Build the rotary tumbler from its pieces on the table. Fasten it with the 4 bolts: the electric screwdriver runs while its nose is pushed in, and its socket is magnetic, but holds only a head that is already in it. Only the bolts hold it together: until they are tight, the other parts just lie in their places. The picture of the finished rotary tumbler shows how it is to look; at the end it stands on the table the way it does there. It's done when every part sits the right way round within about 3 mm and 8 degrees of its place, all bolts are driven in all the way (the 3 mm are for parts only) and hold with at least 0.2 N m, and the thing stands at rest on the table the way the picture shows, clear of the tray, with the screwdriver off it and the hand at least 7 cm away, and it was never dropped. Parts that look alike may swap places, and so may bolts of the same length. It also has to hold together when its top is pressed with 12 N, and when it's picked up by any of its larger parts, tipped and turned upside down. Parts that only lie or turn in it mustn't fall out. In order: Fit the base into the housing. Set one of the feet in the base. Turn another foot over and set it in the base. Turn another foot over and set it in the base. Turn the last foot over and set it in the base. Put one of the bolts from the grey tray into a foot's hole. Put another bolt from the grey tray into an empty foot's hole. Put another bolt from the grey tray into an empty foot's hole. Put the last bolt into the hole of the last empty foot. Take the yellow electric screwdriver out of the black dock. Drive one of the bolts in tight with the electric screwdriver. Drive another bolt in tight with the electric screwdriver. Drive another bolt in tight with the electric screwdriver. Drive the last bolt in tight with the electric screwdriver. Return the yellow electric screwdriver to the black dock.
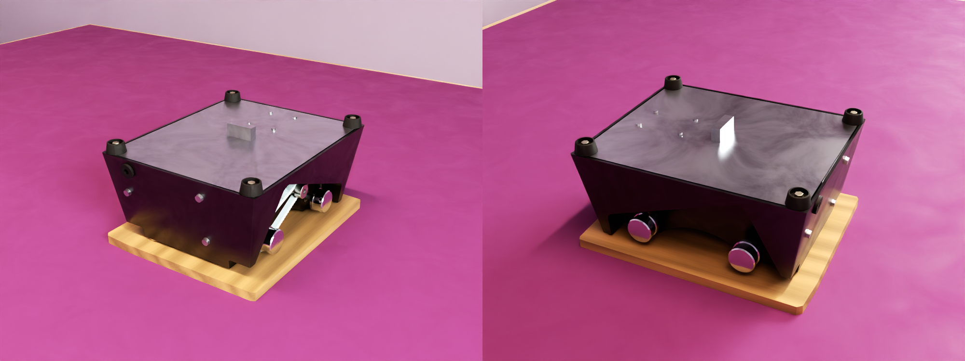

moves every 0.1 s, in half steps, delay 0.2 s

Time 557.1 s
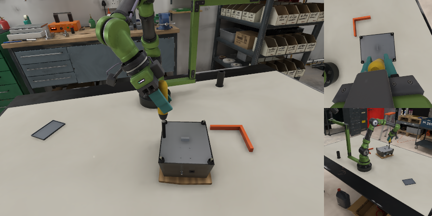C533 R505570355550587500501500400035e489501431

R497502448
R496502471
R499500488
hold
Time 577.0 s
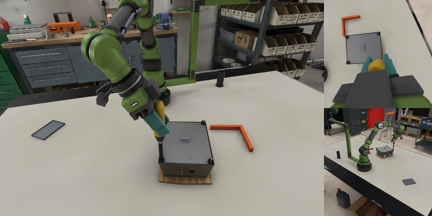C533 R502574339550586500500500400035e487510415

hold
R498512501
hold
hold
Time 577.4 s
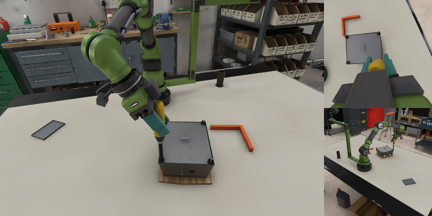C533 R502574339551586500500500400035e487510415

hold
hold
hold
hold
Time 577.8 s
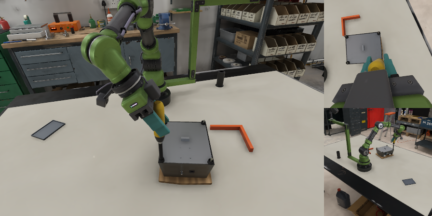C533 R502574339551586500500499400035e487510415

hold
hold
R500512500
hold
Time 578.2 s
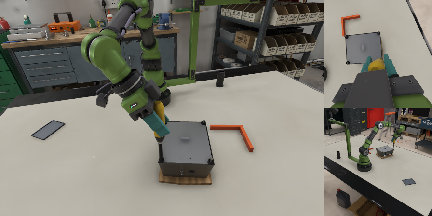C533 R502574339551586500500499400035e487510415

hold
hold
hold
hold
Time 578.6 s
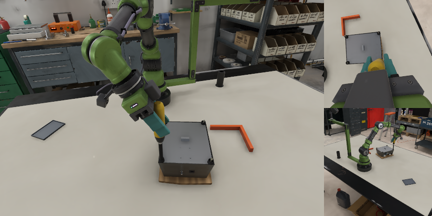C533 R502575339551586500500500400035e487511415

R498512501
hold
hold
hold
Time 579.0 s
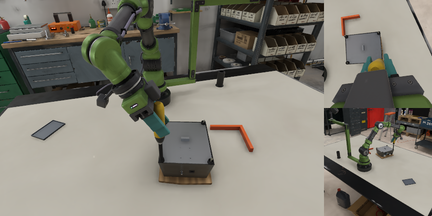C533 R502575339551586500500499400035e487511415

hold
hold
hold
R500512500
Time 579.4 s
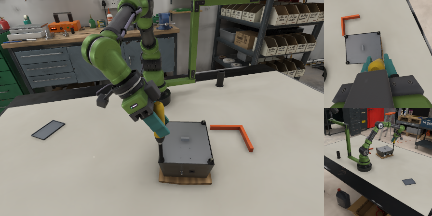C533 R502575339551586500500499400035e487510415

hold
hold
hold
hold
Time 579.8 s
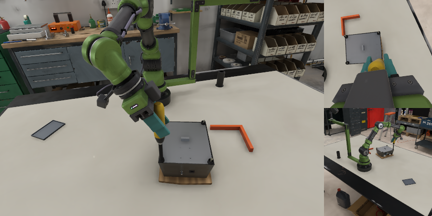C533 R502575339551586500500499400035e487511415

hold
R498512501
hold
hold
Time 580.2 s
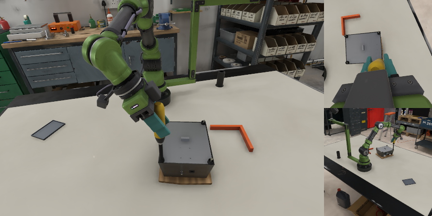C533 R503575339550586500501499400035e487511414

hold
hold
hold
Re456500504
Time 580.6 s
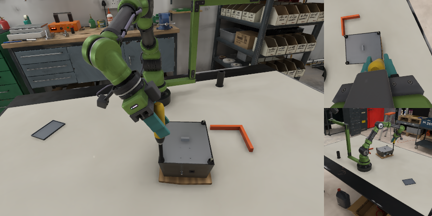C533 R502575339551586500500499400035e487511415

hold
hold
hold
hold
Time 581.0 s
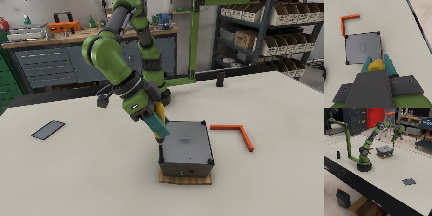C533 R502575339551586499500499400035e482510415

hold
hold
hold
hold
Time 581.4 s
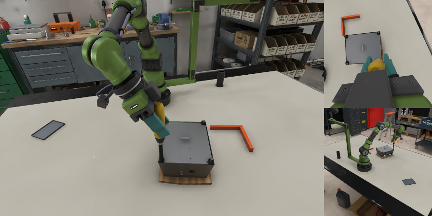C533 R502575339551586499500499400035e482510415

hold
hold
hold
hold
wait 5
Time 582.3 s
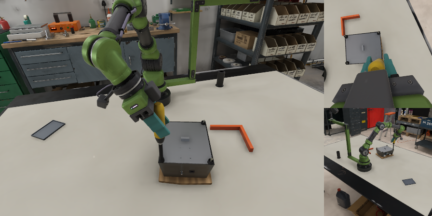C533 R502575339551586499500499400035e482510415

hold
hold
hold
hold
hold
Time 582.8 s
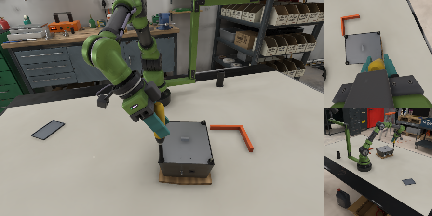C533 R502575339551586499500499400035e482510415

hold
hold
hold
hold
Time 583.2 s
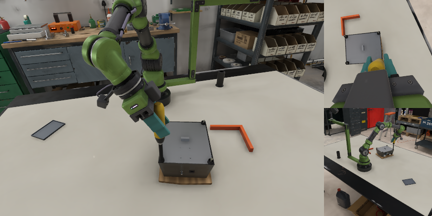C533 R502575339551586499500499400035e482510416

hold
hold
hold
hold
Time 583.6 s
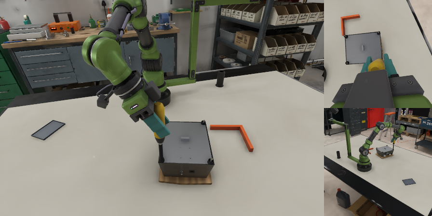C533 R502575339551586499500499400035e482510416

hold
hold
hold
hold
hold
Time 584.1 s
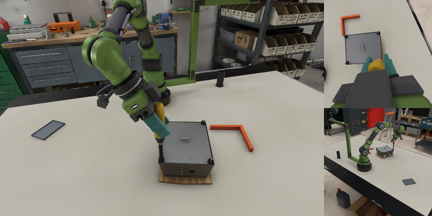C533 R502575339551586499500499400035e482510416

hold
hold
hold
hold
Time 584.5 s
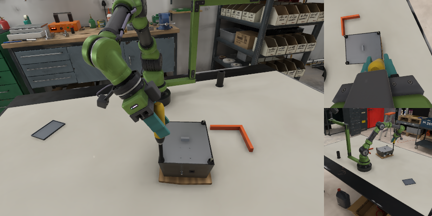C533 R502575339551586499500499400035e482510416

hold
hold
hold
hold
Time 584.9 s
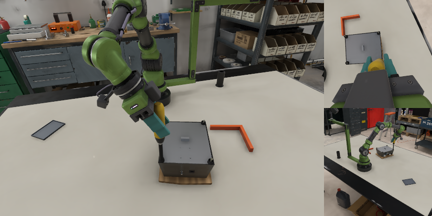C533 R502575339551586499500499400035e482510416

hold
hold
hold
hold
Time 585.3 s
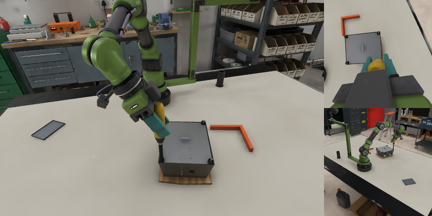C533 R502575339551586499500499400035e482510416

R498506501
R498502501
R498500501
R498500501
R498500501
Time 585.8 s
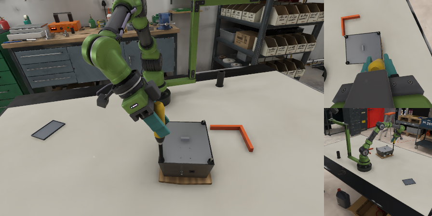C533 R502575339551586499500499400035e482510416

R498500501
R500498500
R500496500
R500494500
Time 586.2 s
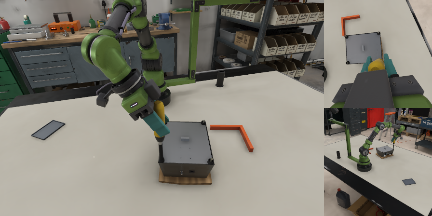C533 R502574339551586499500499400035e482510416

R498492501
hold
R499494498
R499490498
